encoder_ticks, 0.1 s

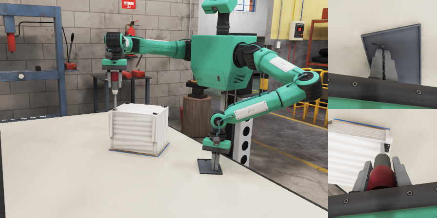R joints 95 15 -87 66 -88 95 -5, 713 -54 328, 1 1 -100, 83 -55 0, 36. L joints 57 68 -89 109 64 -66 78, 476 393 16, 6 3 -100, 51 -86 0, 2. Torso joints 669. Base. Camera 1371 1210 559, -58 -78 -24, -80 60 2
3125,2213,1057,2794,1048,3127,1988,36,2697,2820,1039,3286,2772,1296,2932,2,669,0,0,2048

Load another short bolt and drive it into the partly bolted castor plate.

3123,2213,1056,2792,1050,3128,1987,27,2698,2823,1040,3291,2770,1293,2934,0,669,0,0,2048
